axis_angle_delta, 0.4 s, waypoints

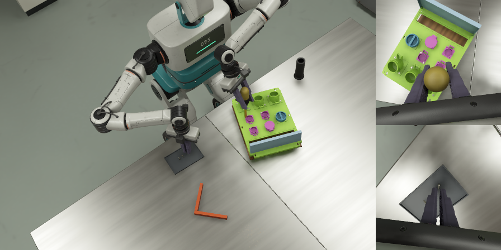R 366 -299 30, 3 -4 -100, 82 57 0, 6. L 419 -7 167, 37 10 -93, 26 -97 0, 35. Base. Camera 1211 -631 1663, -49 21 -85, 58 80 -14

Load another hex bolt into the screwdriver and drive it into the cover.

right position: 0.0 0.0 0.0; rotation: 0.71 0.70 0.07 0.2; gripper: 0.8
left position: 0.1 0.1 -0.6; rotation: -0.99 0.03 -0.14 0.3; gripper: 2.4
base: 0.0 0.0 0.0
